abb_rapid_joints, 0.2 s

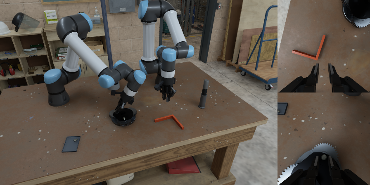R joints 40 27 98 97 104 151, 388 -46 64, -20 -47 -86, -95 31 5, 24. L joints 6 0 120 120 90 118, 483 240 152, 0 0 -100, -93 -37 0, 24. Camera 1419 -227 825, -81 25 -52, 30 95 -1
T_ROB_R: MoveAbsJ [39.8,26.8,98.3,97.2,103.6,150.6], vmax, fine, tool0;
T_ROB_R: g_MoveTo 23.6;
T_ROB_L: MoveAbsJ [6.1,-0.1,120.0,119.9,90.1,117.9], vmax, fine, tool0;
T_ROB_L: g_MoveTo 24.2;

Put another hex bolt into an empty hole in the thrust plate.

T_ROB_R: MoveAbsJ [39.6,25.6,98.2,96.2,103.6,150.1], vmax, fine, tool0;
T_ROB_R: g_MoveTo 60.7;
